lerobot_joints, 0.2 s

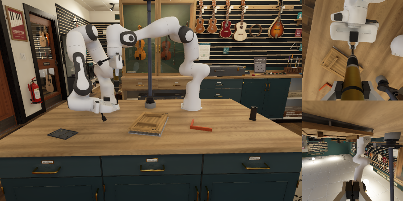R joints -42 25 33 142 52 79 21, 403 -229 139, -33 93 -17, -94 -34 0, 2. L joints 38 23 26 88 -10 71 0, 399 -217 348, 0 -1 -100, -92 -40 0, 31. Camera 1476 -18 463, -97 2 -26, 2 100 -1
{"right_j1.pos": -42.2, "right_j2.pos": 25.3, "right_j3.pos": 33.0, "right_j4.pos": 141.8, "right_j5.pos": 52.4, "right_j6.pos": 78.6, "right_j7.pos": 21.3, "right_grip.pos": 2, "left_j1.pos": 37.8, "left_j2.pos": 22.9, "left_j3.pos": 26.4, "left_j4.pos": 87.7, "left_j5.pos": -10.4, "left_j6.pos": 71.4, "left_j7.pos": -0.5, "left_grip.pos": 39}

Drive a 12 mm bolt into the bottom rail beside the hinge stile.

{"right_j1.pos": -42.2, "right_j2.pos": 25.1, "right_j3.pos": 33.0, "right_j4.pos": 141.9, "right_j5.pos": 52.4, "right_j6.pos": 78.8, "right_j7.pos": 21.3, "right_grip.pos": 0, "left_j1.pos": 37.8, "left_j2.pos": 23.0, "left_j3.pos": 26.4, "left_j4.pos": 87.4, "left_j5.pos": -10.5, "left_j6.pos": 71.6, "left_j7.pos": -0.5, "left_grip.pos": 0}
